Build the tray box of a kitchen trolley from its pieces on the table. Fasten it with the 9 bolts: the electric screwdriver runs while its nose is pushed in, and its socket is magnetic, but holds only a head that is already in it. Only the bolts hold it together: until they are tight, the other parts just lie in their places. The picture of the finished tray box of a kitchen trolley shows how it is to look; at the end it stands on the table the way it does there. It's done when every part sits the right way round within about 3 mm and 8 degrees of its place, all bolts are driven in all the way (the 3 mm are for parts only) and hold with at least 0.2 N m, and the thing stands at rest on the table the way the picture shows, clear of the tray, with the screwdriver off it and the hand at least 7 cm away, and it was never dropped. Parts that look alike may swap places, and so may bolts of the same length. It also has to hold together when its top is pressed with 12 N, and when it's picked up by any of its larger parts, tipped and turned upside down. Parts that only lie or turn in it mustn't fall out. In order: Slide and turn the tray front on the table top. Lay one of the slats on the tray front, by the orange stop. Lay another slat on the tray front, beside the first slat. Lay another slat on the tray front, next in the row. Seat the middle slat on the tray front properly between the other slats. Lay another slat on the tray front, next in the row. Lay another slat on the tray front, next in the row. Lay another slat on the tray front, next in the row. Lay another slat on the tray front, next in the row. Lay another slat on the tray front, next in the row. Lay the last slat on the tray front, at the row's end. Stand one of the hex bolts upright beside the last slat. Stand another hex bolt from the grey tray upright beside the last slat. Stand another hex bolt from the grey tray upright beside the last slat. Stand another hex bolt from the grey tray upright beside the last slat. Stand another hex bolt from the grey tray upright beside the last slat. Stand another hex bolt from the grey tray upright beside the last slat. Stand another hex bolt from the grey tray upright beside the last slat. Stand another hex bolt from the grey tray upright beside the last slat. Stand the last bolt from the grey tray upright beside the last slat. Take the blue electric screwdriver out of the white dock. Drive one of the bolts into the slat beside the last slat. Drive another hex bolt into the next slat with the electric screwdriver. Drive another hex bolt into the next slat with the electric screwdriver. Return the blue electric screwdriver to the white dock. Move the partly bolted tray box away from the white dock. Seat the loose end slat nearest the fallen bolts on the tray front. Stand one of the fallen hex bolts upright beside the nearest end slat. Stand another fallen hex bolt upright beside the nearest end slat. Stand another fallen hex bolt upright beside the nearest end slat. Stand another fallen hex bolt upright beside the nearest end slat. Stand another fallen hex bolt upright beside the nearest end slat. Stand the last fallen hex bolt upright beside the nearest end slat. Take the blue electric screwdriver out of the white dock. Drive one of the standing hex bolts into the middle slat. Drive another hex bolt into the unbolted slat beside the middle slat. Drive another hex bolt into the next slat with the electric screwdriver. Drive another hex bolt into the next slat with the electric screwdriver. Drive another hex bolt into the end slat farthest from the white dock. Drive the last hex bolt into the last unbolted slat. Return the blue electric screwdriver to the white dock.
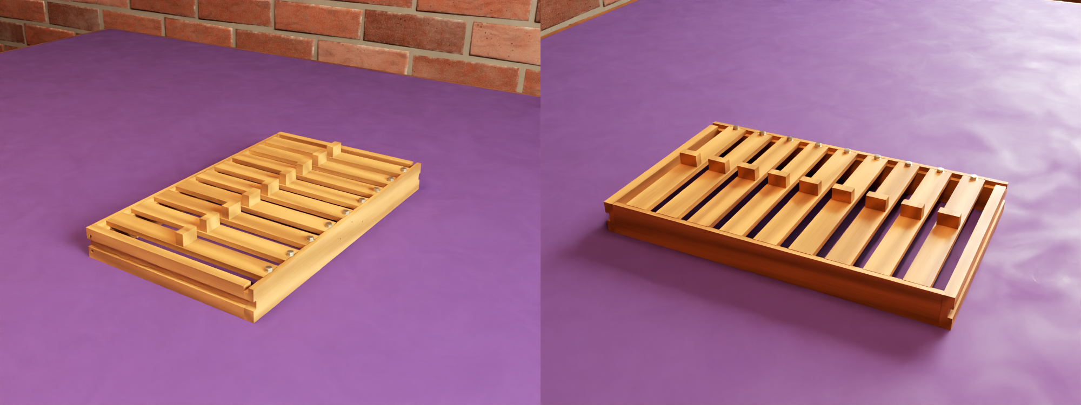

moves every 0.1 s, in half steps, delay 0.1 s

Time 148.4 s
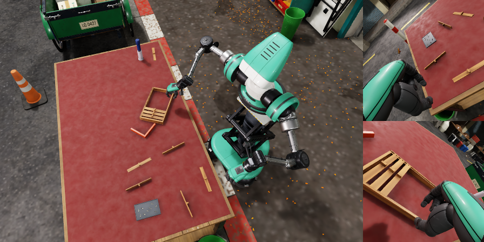C555 R478869553493600501402493520014t515527624i515567625m506543574r490540566l479539560e543811625 L565830382500600501595500531014t515474624i515433626m506457575r490460566l479461559e658827405

R505504393500476500500
R504502391498474501500
R505502393498474501500
R506504395500476500500
